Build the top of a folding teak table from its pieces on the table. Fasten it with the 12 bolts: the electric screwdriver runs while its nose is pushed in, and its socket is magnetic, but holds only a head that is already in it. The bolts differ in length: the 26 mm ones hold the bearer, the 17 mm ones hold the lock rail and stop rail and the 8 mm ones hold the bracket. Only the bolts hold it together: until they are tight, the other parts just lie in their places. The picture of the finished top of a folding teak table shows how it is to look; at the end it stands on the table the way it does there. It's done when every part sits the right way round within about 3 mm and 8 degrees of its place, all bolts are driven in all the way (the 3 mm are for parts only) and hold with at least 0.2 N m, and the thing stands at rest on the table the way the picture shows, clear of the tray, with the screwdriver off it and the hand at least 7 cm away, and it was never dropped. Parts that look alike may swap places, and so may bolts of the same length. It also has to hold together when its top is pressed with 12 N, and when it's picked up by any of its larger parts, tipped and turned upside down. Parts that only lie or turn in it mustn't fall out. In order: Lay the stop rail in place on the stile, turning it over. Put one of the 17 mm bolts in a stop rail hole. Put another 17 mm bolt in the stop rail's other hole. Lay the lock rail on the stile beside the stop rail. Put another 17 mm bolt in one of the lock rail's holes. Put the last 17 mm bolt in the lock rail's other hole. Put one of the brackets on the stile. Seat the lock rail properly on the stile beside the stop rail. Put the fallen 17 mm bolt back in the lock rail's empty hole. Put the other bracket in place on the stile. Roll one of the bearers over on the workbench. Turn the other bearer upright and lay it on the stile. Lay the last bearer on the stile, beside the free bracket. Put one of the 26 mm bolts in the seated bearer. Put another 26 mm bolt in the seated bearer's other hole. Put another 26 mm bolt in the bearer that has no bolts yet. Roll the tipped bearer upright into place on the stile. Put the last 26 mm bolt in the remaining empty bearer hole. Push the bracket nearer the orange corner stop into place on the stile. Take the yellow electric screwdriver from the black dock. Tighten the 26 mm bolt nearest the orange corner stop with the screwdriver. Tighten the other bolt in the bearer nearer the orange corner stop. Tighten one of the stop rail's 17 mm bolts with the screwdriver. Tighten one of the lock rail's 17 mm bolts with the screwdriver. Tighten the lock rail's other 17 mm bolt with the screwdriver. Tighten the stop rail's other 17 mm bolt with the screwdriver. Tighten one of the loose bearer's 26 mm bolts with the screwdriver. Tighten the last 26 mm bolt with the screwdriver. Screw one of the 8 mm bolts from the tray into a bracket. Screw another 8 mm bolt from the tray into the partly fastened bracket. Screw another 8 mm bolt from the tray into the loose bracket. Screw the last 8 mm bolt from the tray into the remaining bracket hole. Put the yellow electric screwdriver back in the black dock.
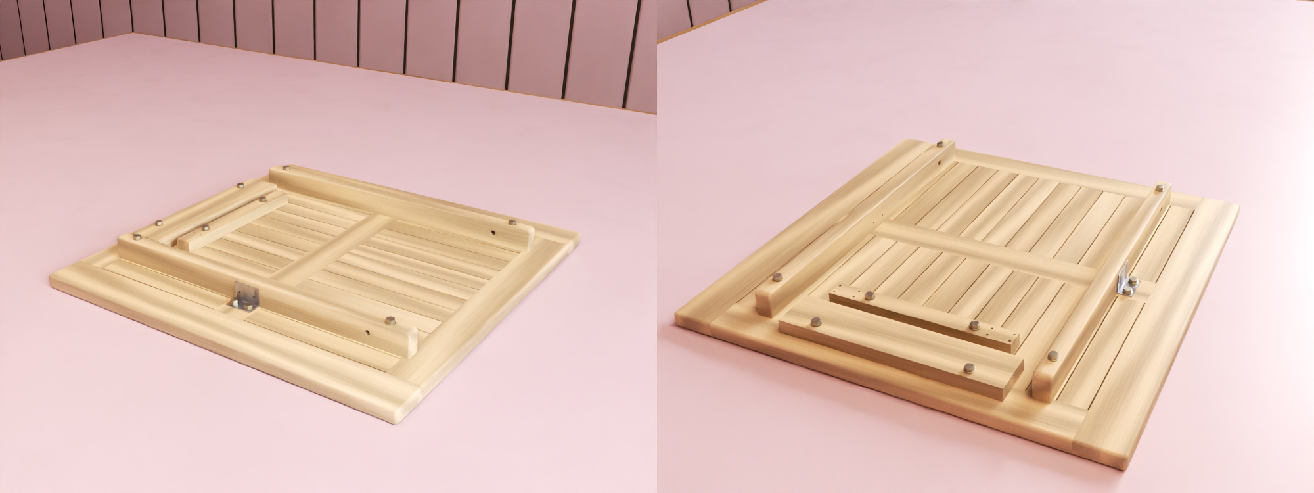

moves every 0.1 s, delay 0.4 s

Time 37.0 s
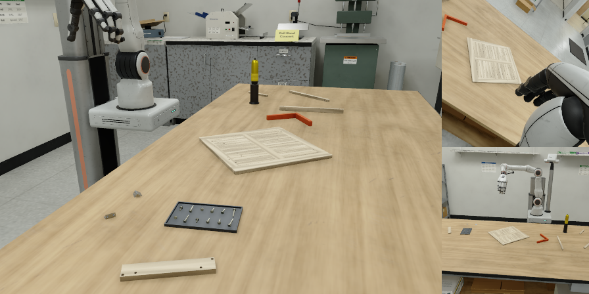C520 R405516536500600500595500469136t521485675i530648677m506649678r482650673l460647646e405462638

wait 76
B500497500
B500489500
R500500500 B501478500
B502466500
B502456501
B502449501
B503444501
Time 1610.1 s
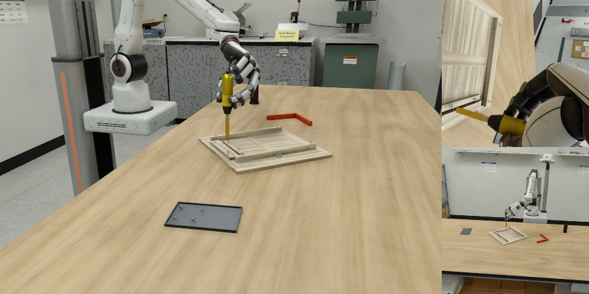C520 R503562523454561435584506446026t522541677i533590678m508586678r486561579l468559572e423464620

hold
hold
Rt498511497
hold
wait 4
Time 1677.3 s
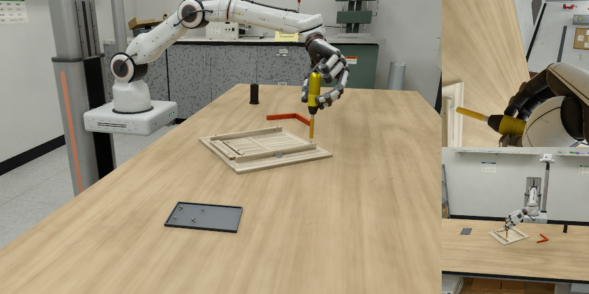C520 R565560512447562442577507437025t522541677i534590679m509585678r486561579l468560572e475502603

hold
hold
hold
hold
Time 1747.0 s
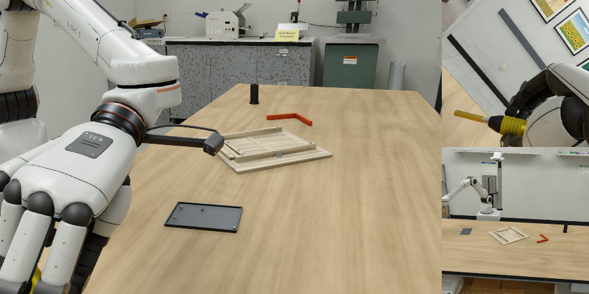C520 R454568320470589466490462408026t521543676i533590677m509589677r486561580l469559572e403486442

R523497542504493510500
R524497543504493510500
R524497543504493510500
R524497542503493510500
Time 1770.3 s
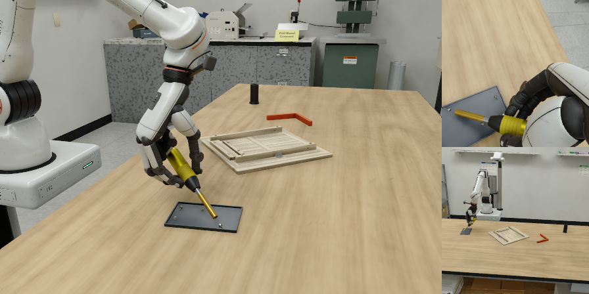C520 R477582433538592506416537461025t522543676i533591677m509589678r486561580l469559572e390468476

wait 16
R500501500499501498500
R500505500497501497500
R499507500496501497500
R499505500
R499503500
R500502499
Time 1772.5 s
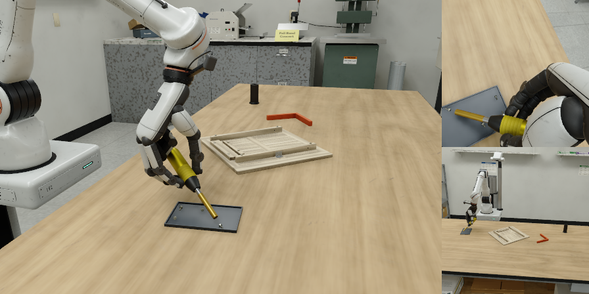C520 R477582433538592506416537461025t522543676i533591677m509589678r486561580l469559572e390467476

R499502500
R499501500
hold
hold
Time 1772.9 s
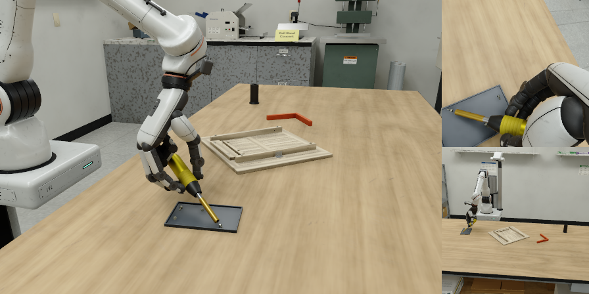C520 R478585433541591502417538460025t522543676i533591677m509589678r486561580l469559572e389467477

hold
hold
hold
hold
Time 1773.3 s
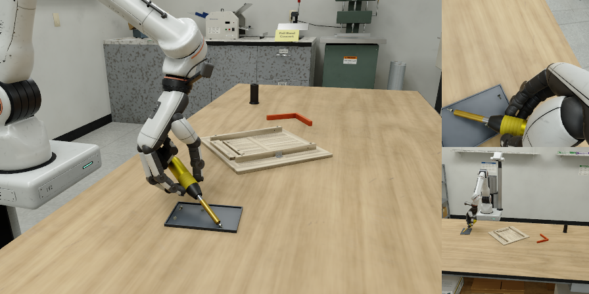C520 R478587433541591502417538460025t521544676i533591677m509589678r486561580l469559572e390468477

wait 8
R500498498
R500498497
R500498497
R500498498501500500500
R501498498
R501497498501500501500
R500497498501500501500
R501497497501500501500
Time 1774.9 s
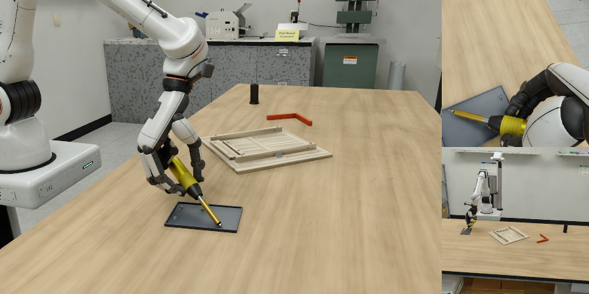C520 R478586432541591502417538460025t521544676i533591677m509589678r486561580l469559572e390468476

R501498497
R500498497501499500500
R498497496501497500500
R498497496501495500500
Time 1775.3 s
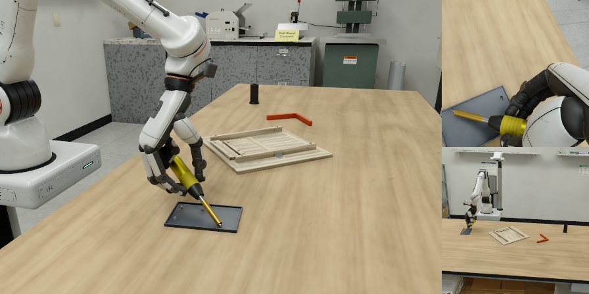C520 R479586431540592504416538461025t521544676i533591677m509589678r486561580l469559572e391468475

R498498495500495500500
R497498495500495500500
R496498495500494500500
R496498495500494500500
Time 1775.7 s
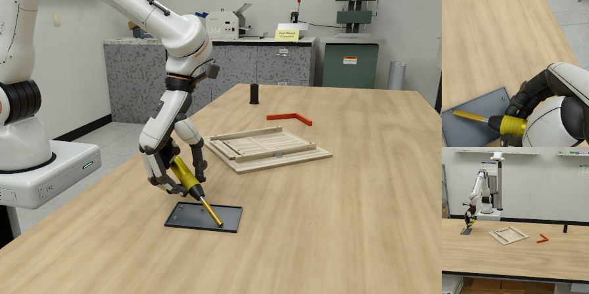C520 R479586430539592506417538460025t521544676i533591677m509589678r486561580l469559572e392469475

R497499495500495500500
R497498496500495501500
R497498496500495501500
R498498495500495500500
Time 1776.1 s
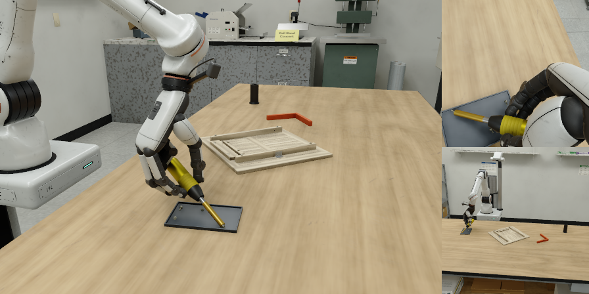C520 R478585428538592510420538453025t521544676i533591677m509589678r486561580l469559572e391468474

R498499495500495500500
R500498496500496500500
R504498497
R506498498
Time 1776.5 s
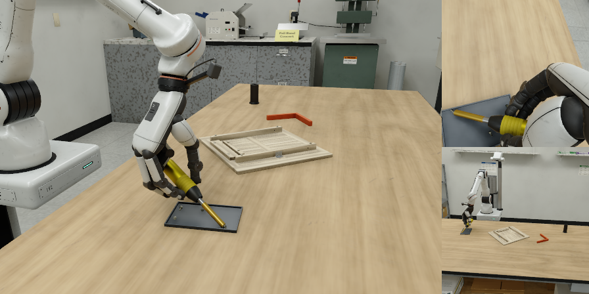C520 R477585426536592513424537446025t521544676i533591677m509589678r486561580l469559572e390468474

R504499499
R502499500
R502498500
R501498499
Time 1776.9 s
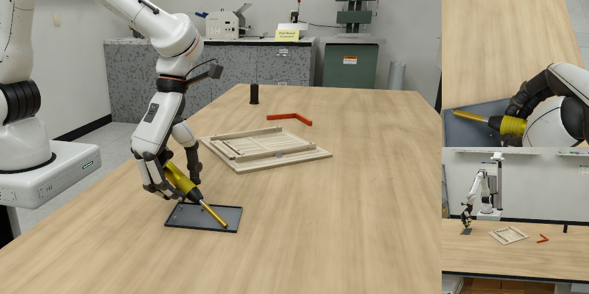C520 R478585424535592515427537442025t521544676i533591677m509589678r486561580l469559572e390468473

R499498498
hold
hold
hold
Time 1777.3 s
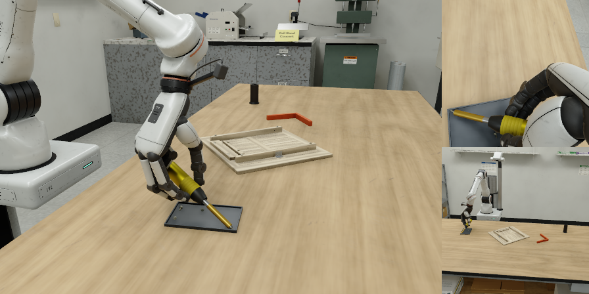C520 R479585424535592515427537442025t521544676i533591677m509589678r486561580l469559572e392469473

hold
hold
hold
hold
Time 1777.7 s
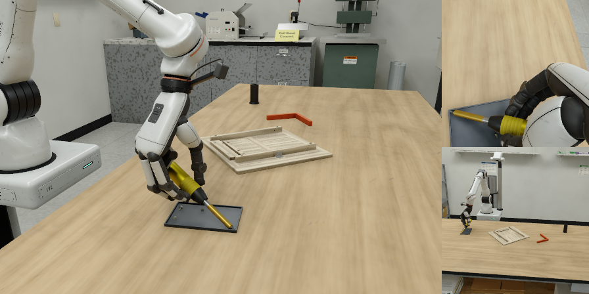C520 R480585423535592515427537442025t521544676i533591677m509589678r486561580l469559572e392469473

hold
hold
hold
hold
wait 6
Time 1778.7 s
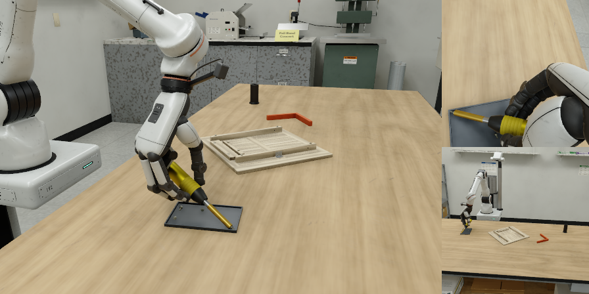C520 R480585423535592515427537442025t521544676i533591677m509589678r486561580l469559572e392469473

hold
R499499499
hold
hold
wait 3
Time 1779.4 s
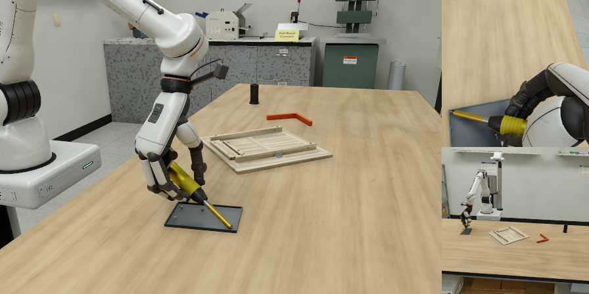C520 R480585423535592515427537442025t521544676i533591677m509589678r486561580l469559572e392469473

hold
hold
hold
hold
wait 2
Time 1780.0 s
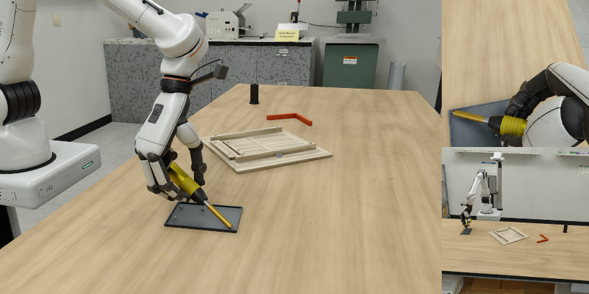C520 R480585423535592515427537442025t521544676i533591677m509589678r486561580l469559572e392469473

hold
hold
hold
hold
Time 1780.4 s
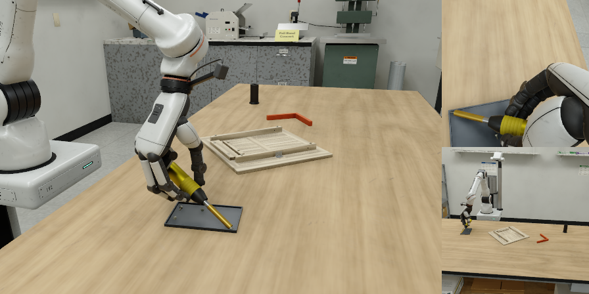C520 R480585423535592515427537442025t521544676i533591677m509589678r486561580l469559572e392469473

hold
hold
Rt502523493
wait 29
R500499499
R502500498
R502500497
R502500498
hold
R502500498
hold
